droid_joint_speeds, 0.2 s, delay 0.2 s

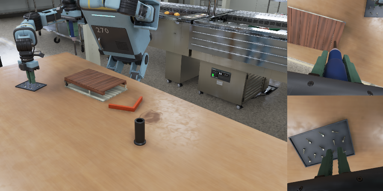R joints 112 28 -97 68 -91 78 -135, 622 -208 42, 0 0 -100, 7 100 0, 12. L joints 134 12 -83 89 -74 99 68, 468 -2 297, 0 0 -100, -21 -98 0, 34. Torso joints 383. Base. Camera 1590 935 619, -81 -38 -44, -42 91 0

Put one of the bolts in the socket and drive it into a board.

[0.00, 0.01, 0.00, 0.00, 0.00, 0.00, 0.00, 0.89, 0.00, 0.00, 0.00, 0.00, 0.00, 0.00, 0.00, 0.82, 0.000, 0.000, 0.000, 0.00]
